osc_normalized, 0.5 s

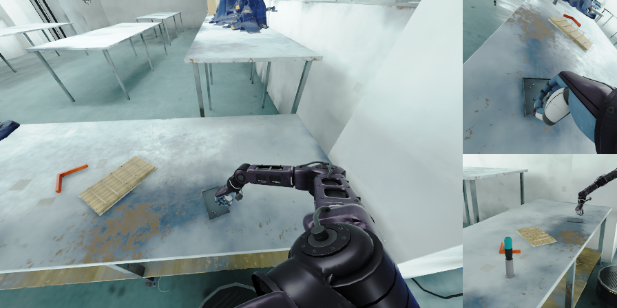R 415 -211 44, -26 7 -96, 73 67 -16, 0, tips 15 33 91, 16 44 92, 6 37 58, -8 35 52, -18 34 46. Base. Head -34 44. Camera 118 -49 694, 59 -40 -70, -56 -83 0

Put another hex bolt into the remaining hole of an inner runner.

[-0.003, 0.002, 0.123, 0.000, 0.000, 0.000, 1.00, 0.000, 0.000, 0.000, 0.000, 0.000, 0.000, 0.000, 0.000, 0.000, 0.000, -0.006, -0.001, 0.000, -0.006, 0.007, 0.000, 0.000, 0.000, 0.000, 0.000]
